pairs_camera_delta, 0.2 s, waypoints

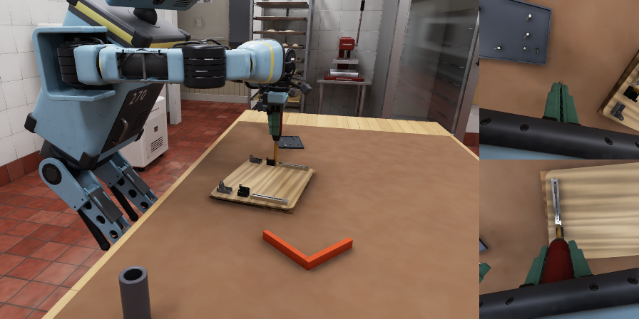R 114 -91 1101, -2 94 34, -23 33 -92, 30. L 119 -104 1310, 11 98 14, -10 15 -98, 2. Base. Camera 426, 2 -94 -35

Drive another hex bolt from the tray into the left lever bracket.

R: position x=+0 y=+4 z=+2 rotation rx=+0.1 ry=+0.0 rz=+0.1 grip=-30 | L: position x=-24 y=+5 z=-22 rotation rx=-2.8 ry=+9.0 rz=-1.3 grip=-2 | base forward=+0 left=+0 turn_left=+0.0
